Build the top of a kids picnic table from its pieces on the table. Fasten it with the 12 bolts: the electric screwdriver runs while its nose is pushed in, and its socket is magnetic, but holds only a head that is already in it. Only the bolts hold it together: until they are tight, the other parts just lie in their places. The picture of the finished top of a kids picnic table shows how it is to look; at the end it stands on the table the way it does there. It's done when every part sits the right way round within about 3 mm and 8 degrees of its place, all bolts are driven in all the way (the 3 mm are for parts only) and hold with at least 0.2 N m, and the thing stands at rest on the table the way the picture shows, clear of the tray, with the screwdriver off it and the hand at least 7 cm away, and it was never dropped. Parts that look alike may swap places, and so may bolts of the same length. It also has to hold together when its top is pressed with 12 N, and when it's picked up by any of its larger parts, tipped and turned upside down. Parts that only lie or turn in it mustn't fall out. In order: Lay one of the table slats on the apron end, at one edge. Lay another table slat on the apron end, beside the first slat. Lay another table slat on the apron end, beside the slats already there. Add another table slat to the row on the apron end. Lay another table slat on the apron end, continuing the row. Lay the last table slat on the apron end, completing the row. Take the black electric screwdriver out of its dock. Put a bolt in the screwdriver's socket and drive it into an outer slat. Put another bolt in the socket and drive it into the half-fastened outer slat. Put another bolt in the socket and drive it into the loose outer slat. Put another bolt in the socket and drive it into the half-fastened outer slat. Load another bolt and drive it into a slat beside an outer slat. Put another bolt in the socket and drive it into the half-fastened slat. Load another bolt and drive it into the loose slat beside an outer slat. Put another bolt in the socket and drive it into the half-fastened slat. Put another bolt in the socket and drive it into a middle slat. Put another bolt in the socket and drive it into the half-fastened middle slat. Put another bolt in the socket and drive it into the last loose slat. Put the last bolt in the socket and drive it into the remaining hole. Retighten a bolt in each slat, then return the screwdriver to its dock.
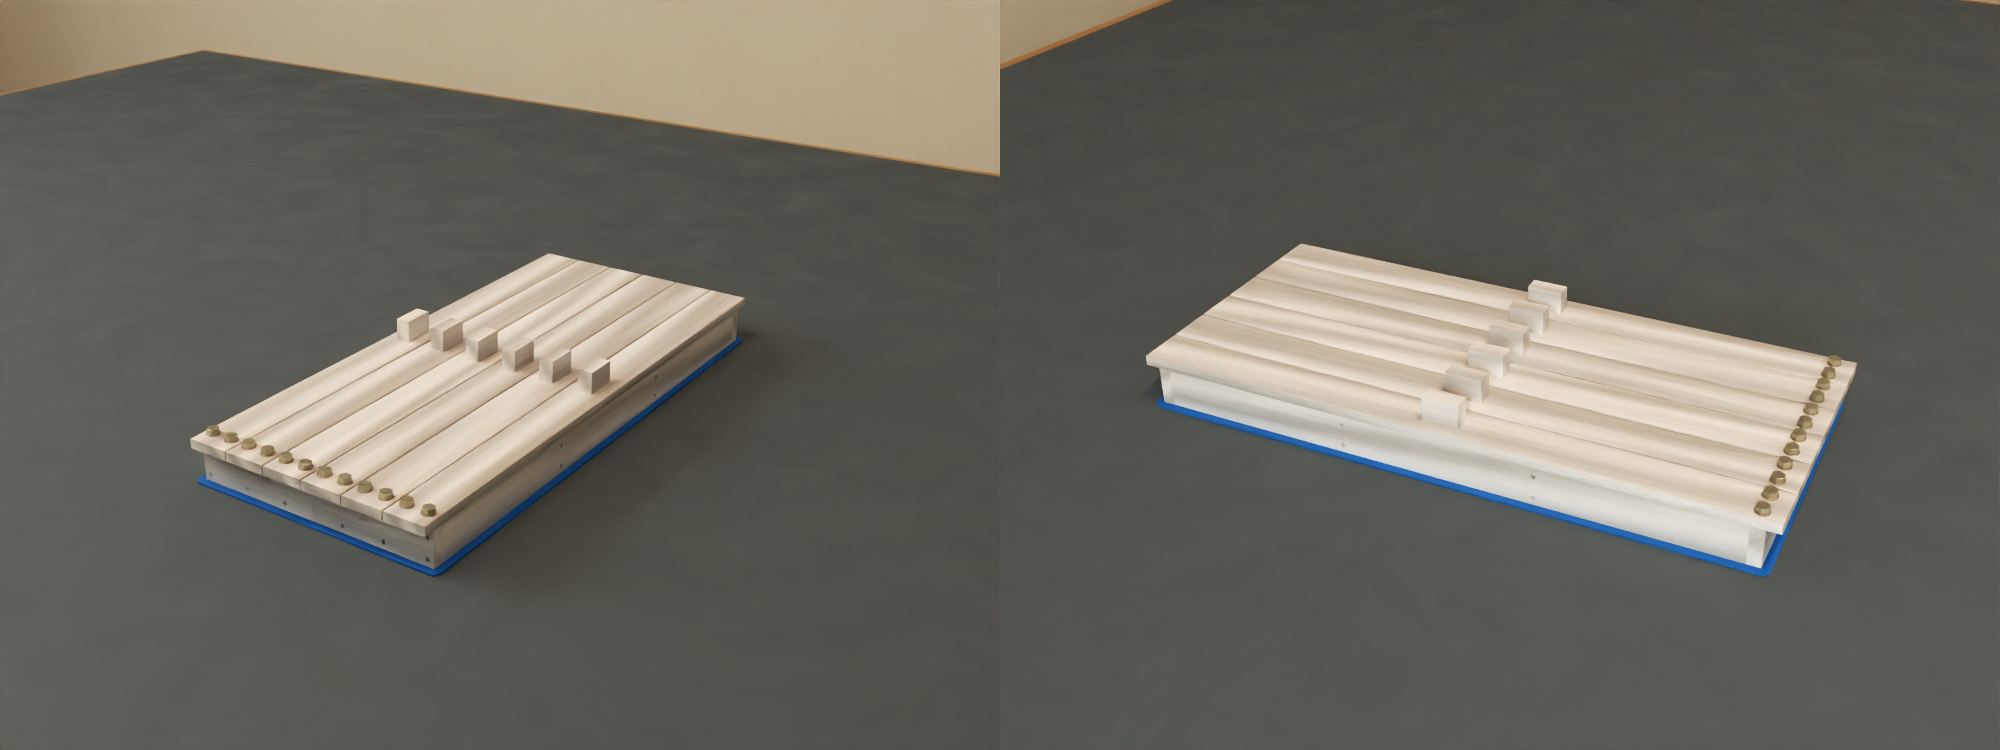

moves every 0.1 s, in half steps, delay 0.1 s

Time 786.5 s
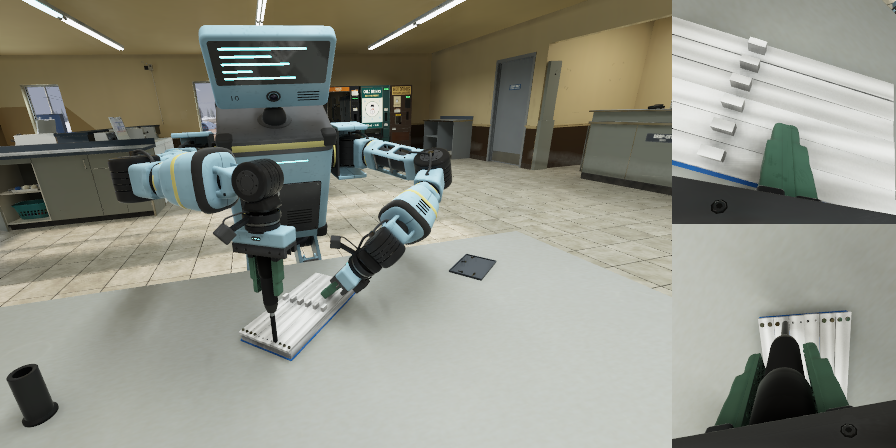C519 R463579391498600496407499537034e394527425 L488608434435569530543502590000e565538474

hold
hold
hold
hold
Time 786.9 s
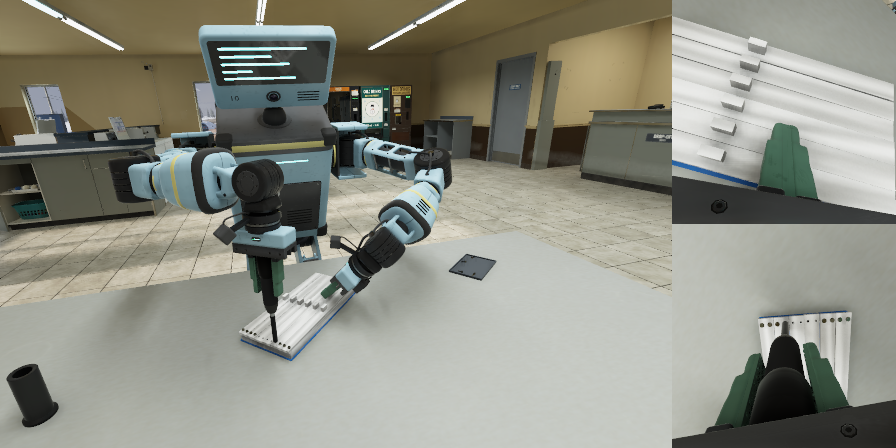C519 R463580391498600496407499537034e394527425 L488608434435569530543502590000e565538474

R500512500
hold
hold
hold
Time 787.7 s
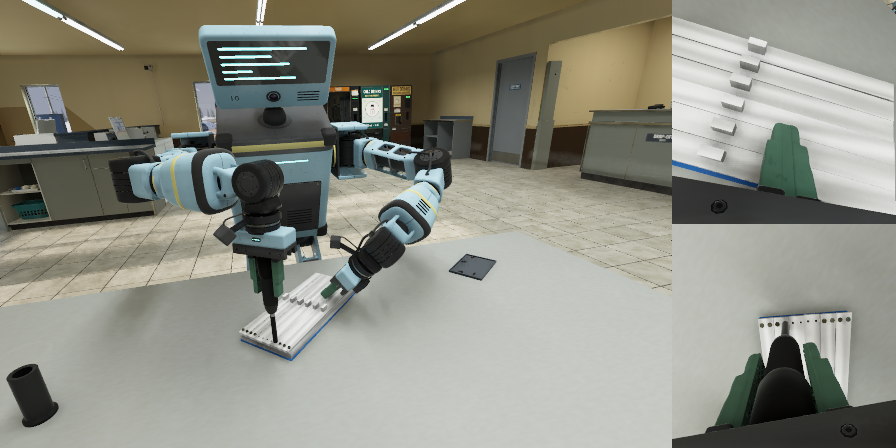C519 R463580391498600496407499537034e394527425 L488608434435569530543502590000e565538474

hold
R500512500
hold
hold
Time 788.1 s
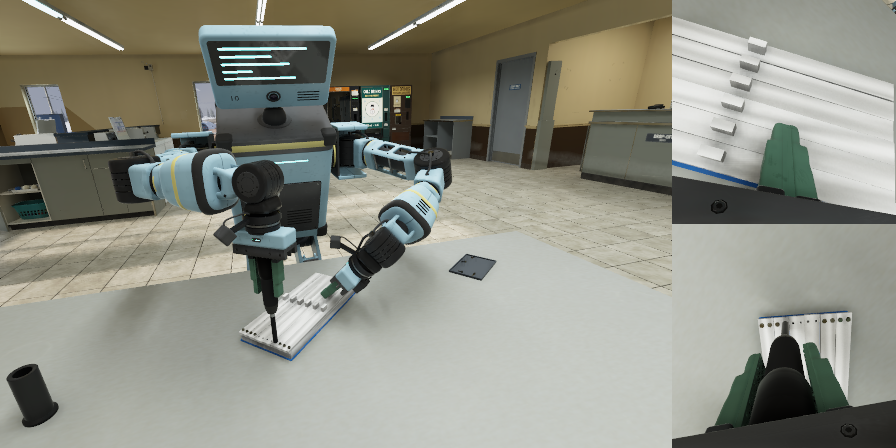C519 R463580391498600496407499537034e394527425 L488608434435569530543502590000e565538474

hold
R499512498
hold
R500512500
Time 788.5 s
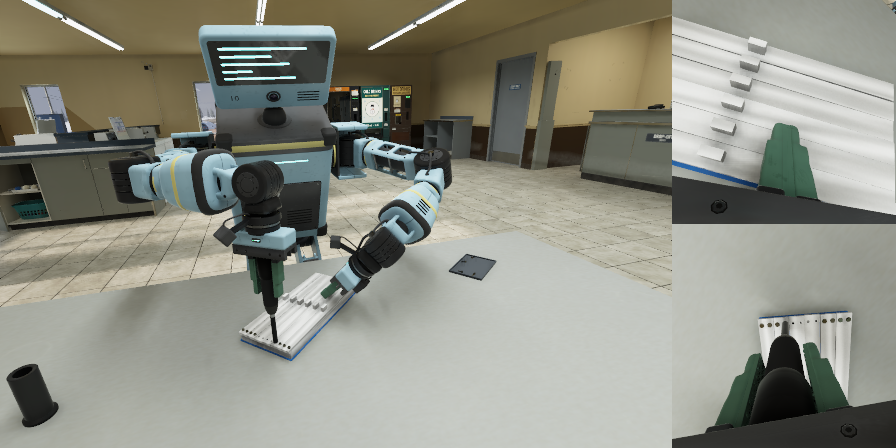C519 R463580391498600497407499537034e394527425 L488608434435569530543502590000e565538474

hold
hold
hold
hold
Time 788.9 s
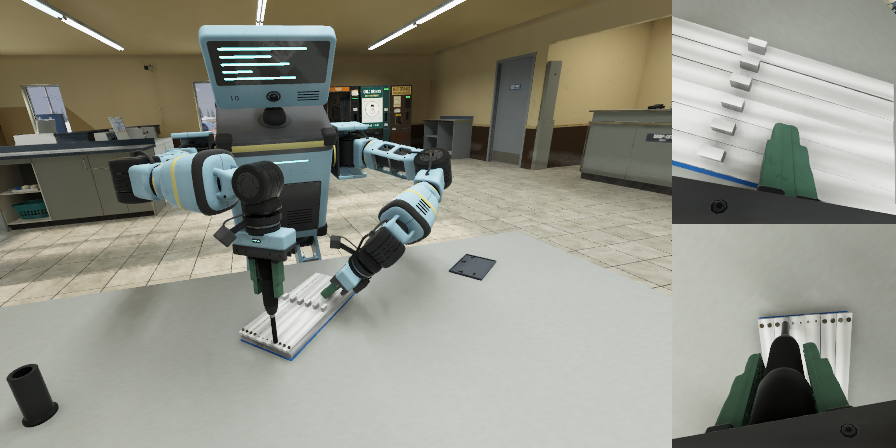C519 R463580391498600496407499537034e394527425 L488608434435569530543502590000e565538474

R500512500
hold
hold
hold
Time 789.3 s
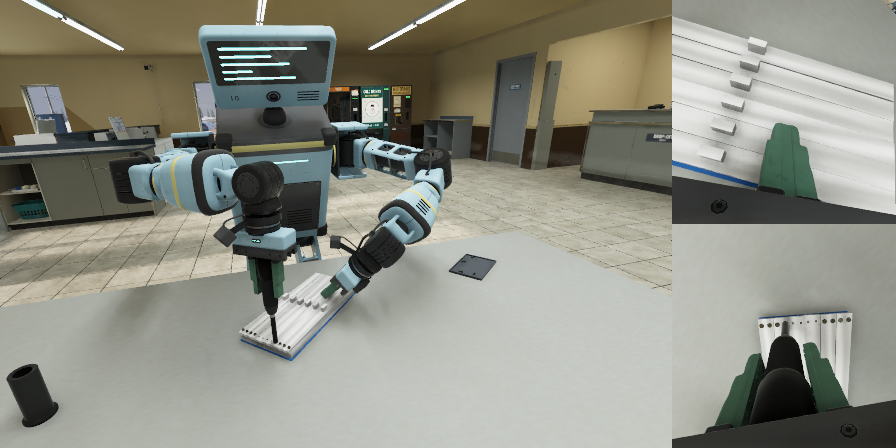C519 R463580391498600496407499537034e394527425 L488608434435569530543502590000e565538474

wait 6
Re505560502
hold
R499514498
hold
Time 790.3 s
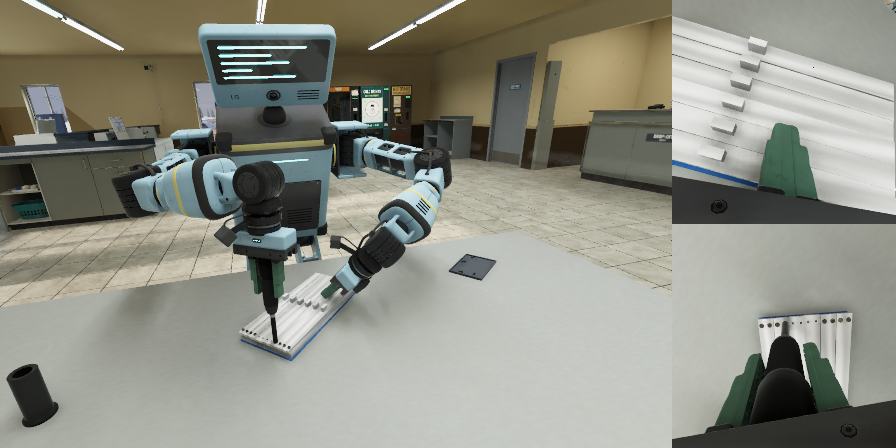C519 R463580391498600497407499537034e395534425 L488608434435570530543502590000e565538474

R500512500
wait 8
R500506500
R500498500
R498486501
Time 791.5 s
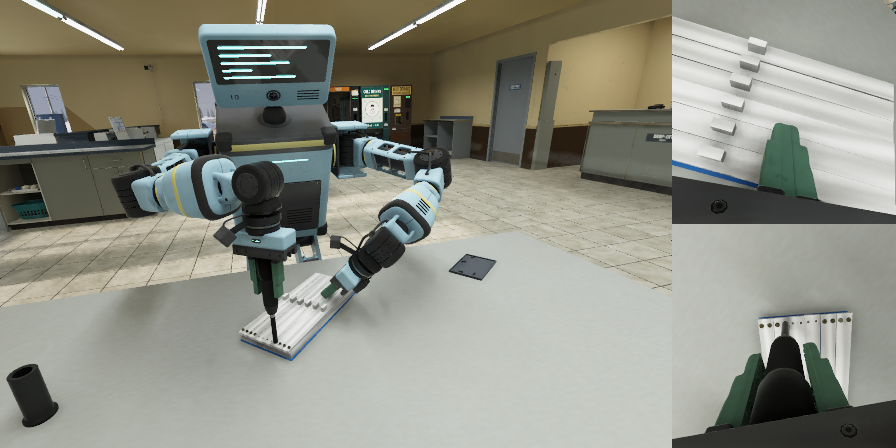C519 R463580391498600496407499537034e394534425 L488608434435569530543502590000e565538474

R497472502
R492454507500500500500 L501494502
R489448513498500501500 L503482505
R489460513 L514462508498496497500
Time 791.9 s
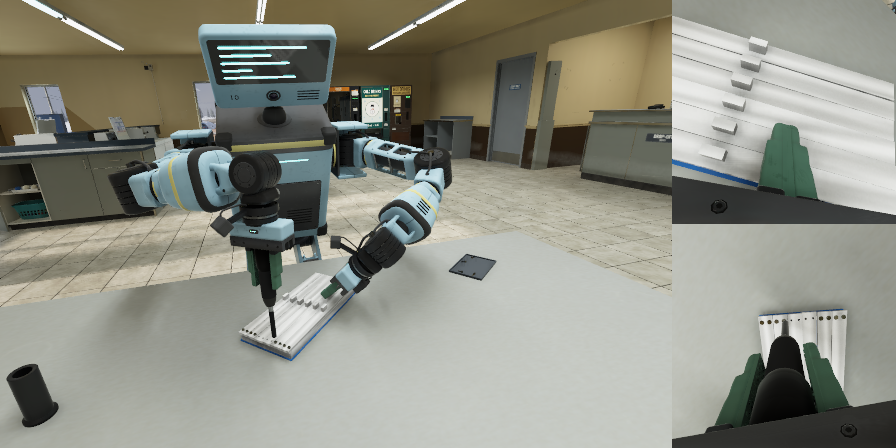C519 R462575392498600496407500537034e393531425 L488608434435569530543501590000e565538474

R493474508498500501500 L531450515497492495500
R497486504 L556460526497486490500
L575480536495482487500
L586494539494480485500e560464574
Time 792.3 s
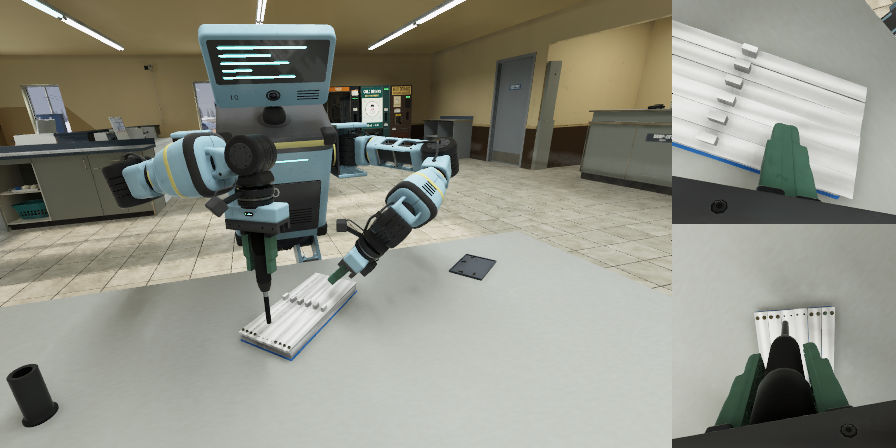C519 R460569394498600495407500537034e391528425 L495599438436573525538502593000e573530481

L592504540496478484514
L593506542496478484506
L593508546497478483507
L593506546497478483500
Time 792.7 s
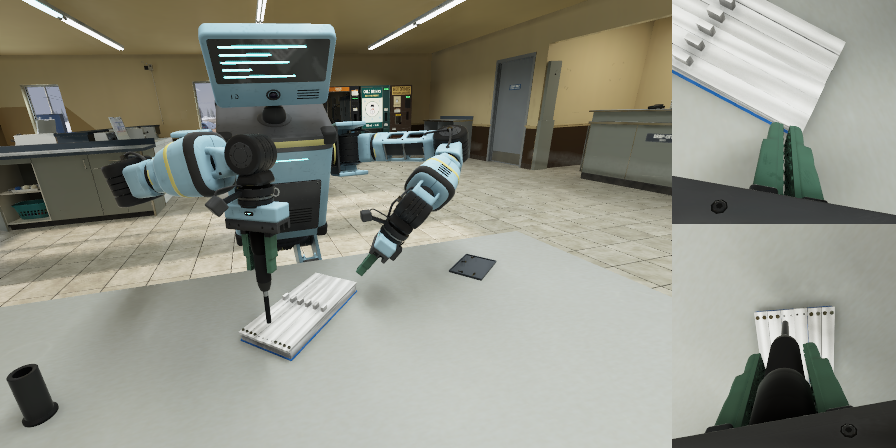C519 R461569394498600495407500537034e392528425 L514599446442581511522502597002e586524499

L594506544497480483500
L594506544499480482500
L594508544501478481500e523522597
L594508545501478481500
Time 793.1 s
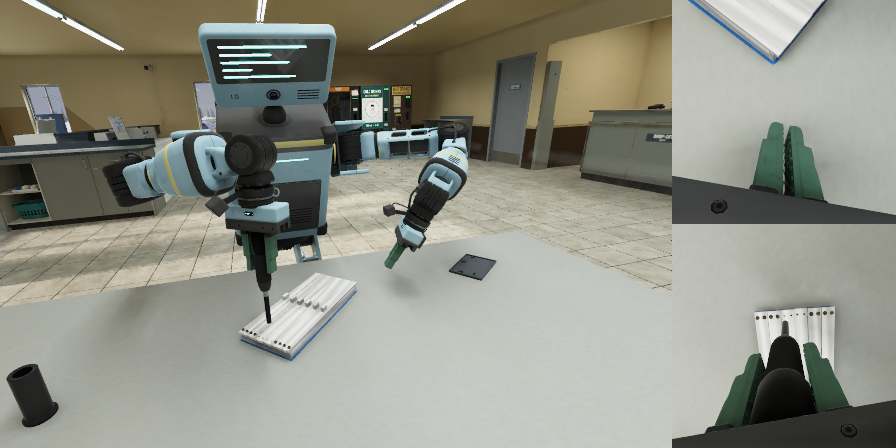C519 R461569394498600495407500537034e392528425 L534600456452588501506502600004e594524519

L593506546501478481504
L592502545501478481500
L594504545502478483500
L594506545502478483500
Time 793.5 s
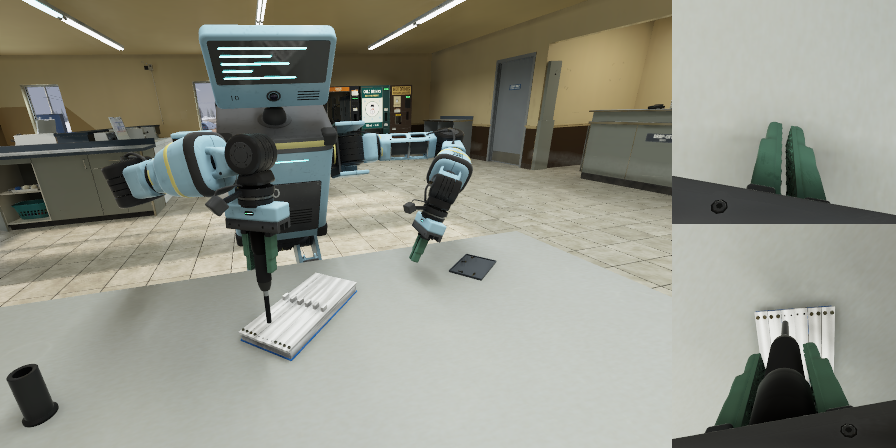C519 R461568394498600495407500537034e392528425 L554602466465593494489502599006e596529540

L595504547504478482503
L595504547506478483500
L594504548506478483500e488520555
Re497498499 L594504548506480483500
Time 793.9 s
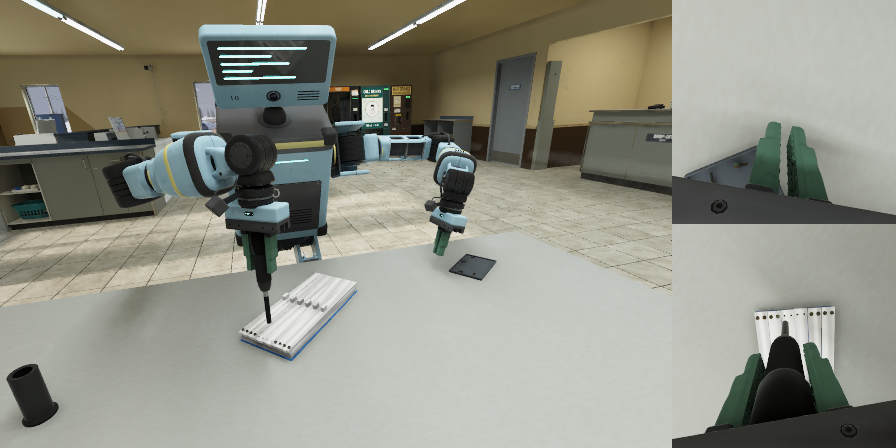C519 R461569394498600495407500537034e392528425 L575603477478597492473502596008e594532556

L595504550506478483500
R500494500499500498500 L594504548507478484500
L592506549507478484505e487510530
L578516541507482487500
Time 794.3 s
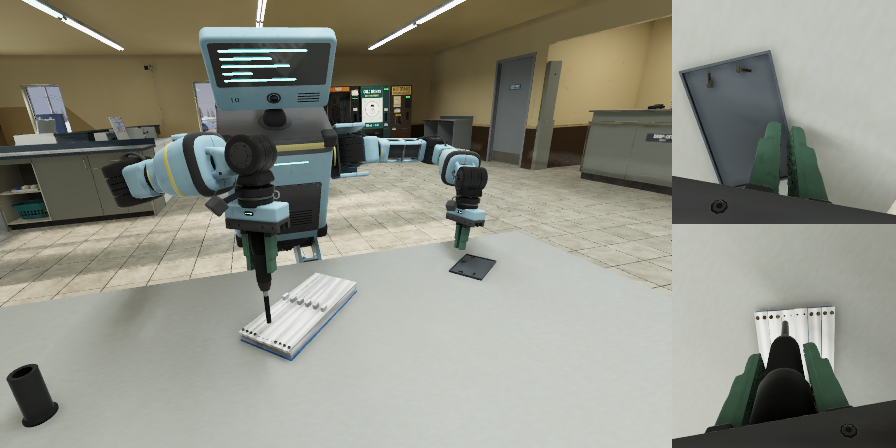C519 R461568394498600495407500537034e391528424 L596603487491599494458502591008e591535566

L563526531505486488500
L539532520505492493497
L516526507
R500498500 L504516503
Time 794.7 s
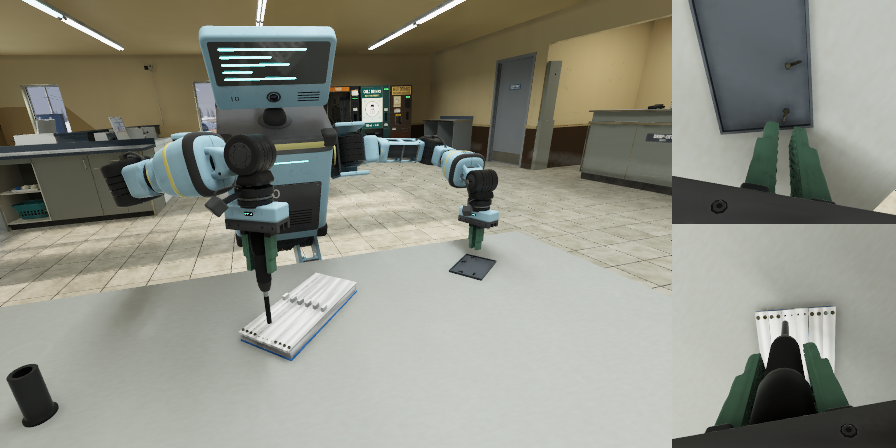C519 R461569394498600495407500537034e391528424 L609608494499600497448502586010e590536569

L500506500499500498500
hold
hold
hold
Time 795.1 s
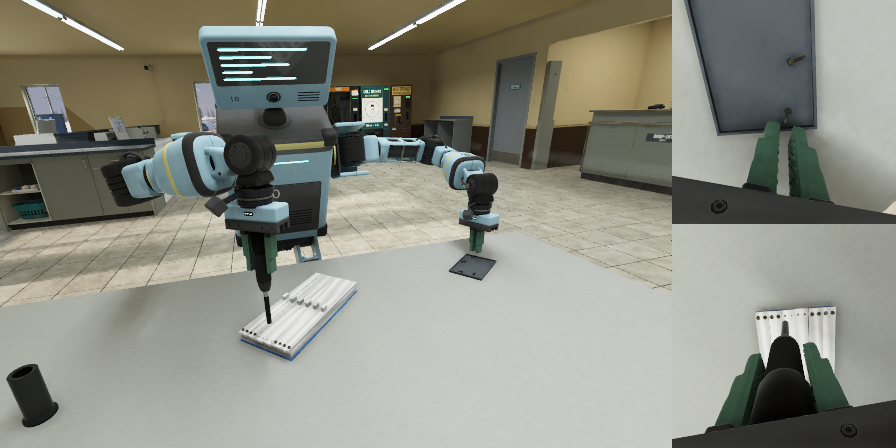C519 R461569394498600495407500537034e391528424 L610610495500600497448502586010e590536568

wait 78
L497502499503500496500
L496506497505500493500
L494512497508502489500
L493516495508502486500
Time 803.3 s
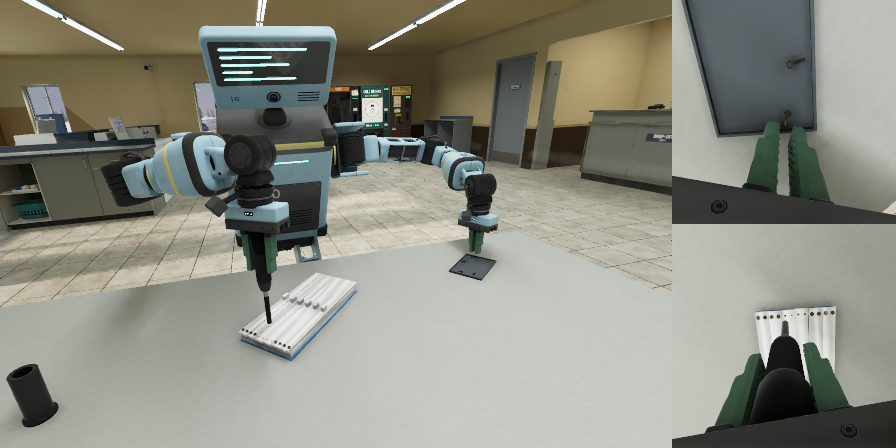C519 R461569394498600495407500537034e391528424 L609611494503600499448502586010e591536567

L494514497506500490500
L497510499503500494500
L500506500
L500504500
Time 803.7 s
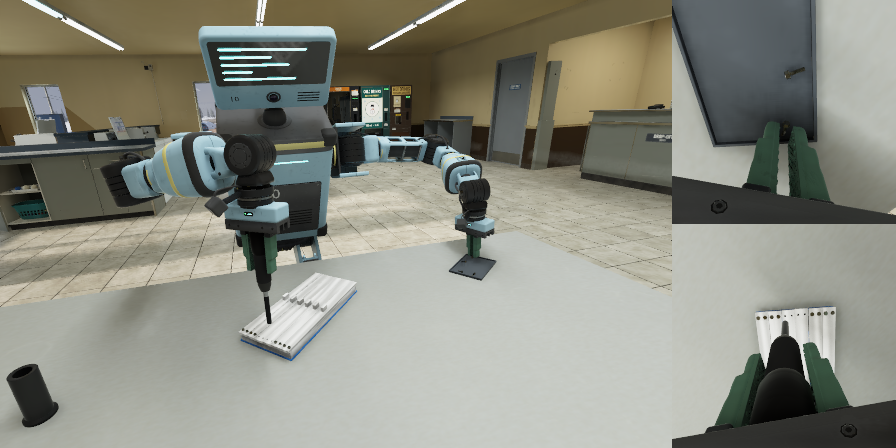C519 R461569394498600495407500537034e391528424 L608614494510599503449502586010e592535564

L500506500
hold
L500502500
L500502500500500500497
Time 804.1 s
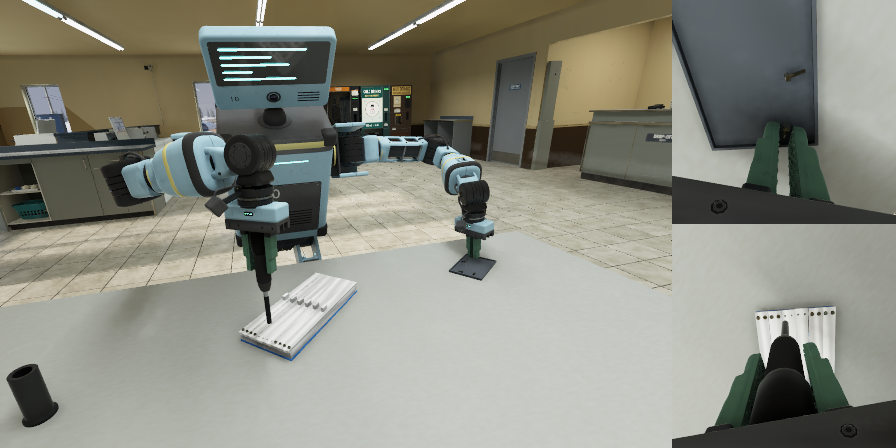C519 R461569394498600495407500537034e391528424 L608615494511599504449502586010e592535564

L500502500500500500504
hold
L502502499498500501506
L501502497
